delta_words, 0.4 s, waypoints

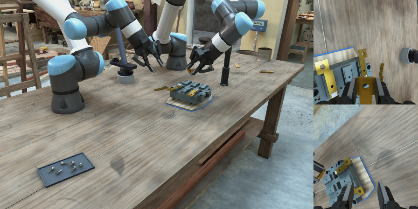R -5 301 1040, 55 83 -7, -79 50 -35, 34. L 160 332 1092, -59 74 32, -50 -65 57, 25. Camera 520, 0 42 91, 100 -1 0

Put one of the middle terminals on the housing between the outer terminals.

R left 68 down 35 near 22 tipaway 2 ccw 1 tipleft 28 L left 37 down 47 away 1 tipnear 11 ccw 3 tipright 29 close 10
